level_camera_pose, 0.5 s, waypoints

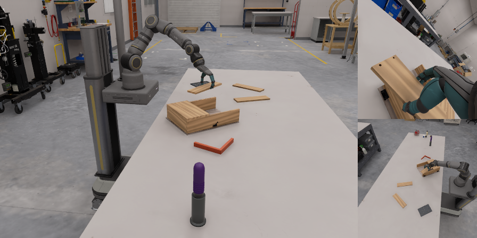R 154 456 1527, -2 100 -3, 70 -1 -71, 57, tips 12 6 104, 18 75 105, 3 75 105. Base. Camera 607, 0 40 92, 100 1 0
R538614632498600497570499429057t500500500i500500500m500500500 B500500500

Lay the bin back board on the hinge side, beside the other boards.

R536614621499600497592499460042t502522497i499486500m500492499
